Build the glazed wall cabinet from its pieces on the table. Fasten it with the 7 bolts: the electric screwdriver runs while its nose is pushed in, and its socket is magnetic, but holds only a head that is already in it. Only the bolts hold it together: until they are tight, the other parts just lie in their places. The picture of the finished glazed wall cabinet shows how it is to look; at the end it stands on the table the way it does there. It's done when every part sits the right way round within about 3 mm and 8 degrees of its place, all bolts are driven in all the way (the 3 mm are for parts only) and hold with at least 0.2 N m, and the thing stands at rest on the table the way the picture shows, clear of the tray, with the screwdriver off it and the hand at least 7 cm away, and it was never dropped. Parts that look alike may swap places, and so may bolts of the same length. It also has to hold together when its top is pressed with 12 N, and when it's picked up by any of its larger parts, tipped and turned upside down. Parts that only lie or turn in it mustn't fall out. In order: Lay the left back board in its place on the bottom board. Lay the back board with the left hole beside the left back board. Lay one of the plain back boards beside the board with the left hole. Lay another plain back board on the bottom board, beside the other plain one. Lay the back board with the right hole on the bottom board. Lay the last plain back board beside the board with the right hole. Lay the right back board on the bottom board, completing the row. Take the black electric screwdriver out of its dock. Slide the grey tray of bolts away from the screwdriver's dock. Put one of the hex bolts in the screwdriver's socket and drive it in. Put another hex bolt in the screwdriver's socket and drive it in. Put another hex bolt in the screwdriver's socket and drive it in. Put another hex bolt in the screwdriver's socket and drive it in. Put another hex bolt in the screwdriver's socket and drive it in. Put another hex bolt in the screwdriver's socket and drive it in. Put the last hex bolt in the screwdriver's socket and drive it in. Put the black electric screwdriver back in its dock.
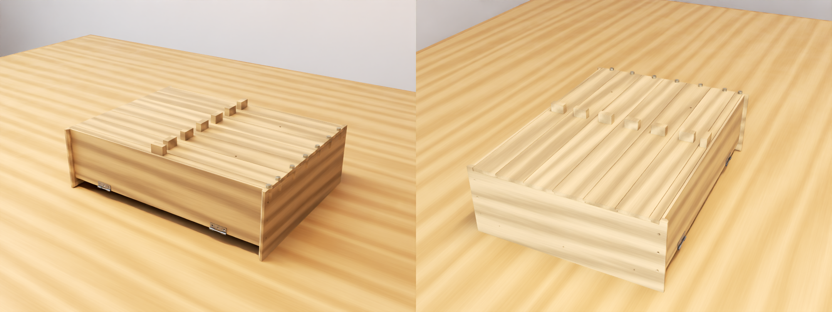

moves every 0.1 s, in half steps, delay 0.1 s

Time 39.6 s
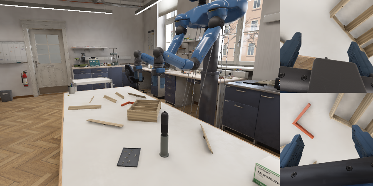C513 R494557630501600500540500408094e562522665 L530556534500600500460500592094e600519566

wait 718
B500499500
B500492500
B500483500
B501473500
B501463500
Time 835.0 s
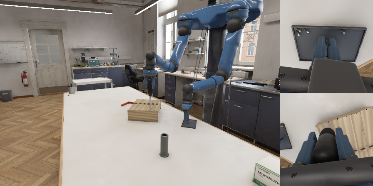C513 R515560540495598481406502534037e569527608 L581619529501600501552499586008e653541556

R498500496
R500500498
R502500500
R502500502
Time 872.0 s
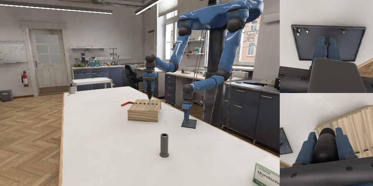C513 R514565539494598482408502540036e569527608 L581619529500600501552499586008e653541556

hold
hold
hold
hold
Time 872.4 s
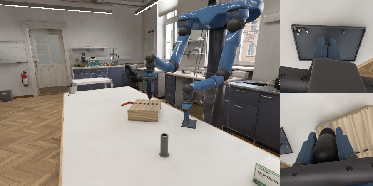C513 R514565539494598482408502540036e569527608 L581619529500600501552499586008e653541556

hold
hold
hold
hold
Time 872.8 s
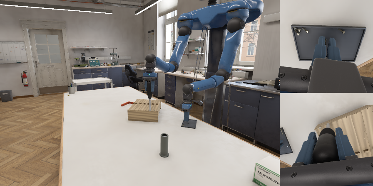C513 R514565539494598482408502540036e569527608 L581619529500600501552499586008e653541556

hold
hold
hold
hold
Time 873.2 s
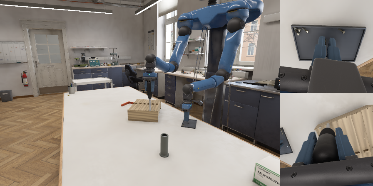C513 R514565539494598482408502540036e569527608 L581619529500600501552499586008e653541556

hold
hold
hold
hold
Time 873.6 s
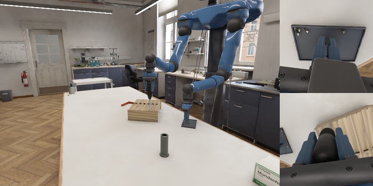C513 R514565539494598482408502540036e569527608 L581619529500600501552499586008e653541556

hold
hold
hold
hold
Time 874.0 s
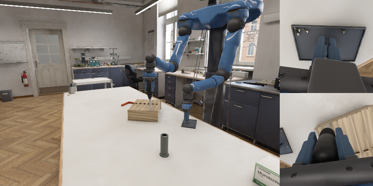C513 R514565539494598482408502540036e569527608 L581619529500600501552499586008e653541556

hold
hold
hold
hold
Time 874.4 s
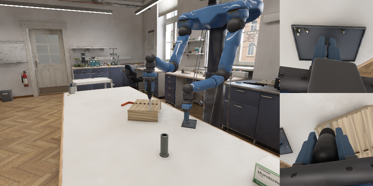C513 R514565539494598482408502540036e569527608 L581619529500600501552499586008e653541556

hold
hold
hold
hold
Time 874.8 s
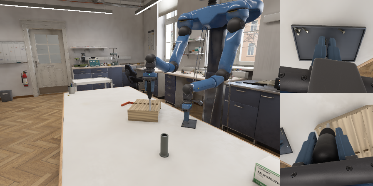C513 R514565539494598482408502540036e569527608 L581619529500600501552499586008e653541556

hold
hold
hold
hold
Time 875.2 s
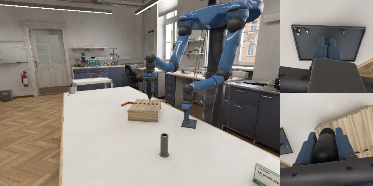C513 R514565539494598482408502540036e569527608 L581619529500600501552499586008e653541556

hold
hold
hold
hold
